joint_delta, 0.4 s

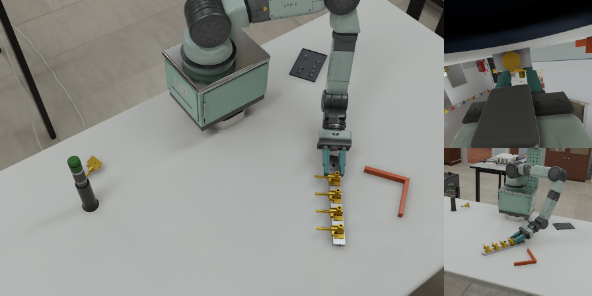R joints -67 79 -23 107 -80 48 1, 433 116 43, 73 -60 -33, 64 77 1, 35. Camera 962 -648 1276, -50 35 -79, 57 82 0

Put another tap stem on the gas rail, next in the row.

R500503501498500501501465
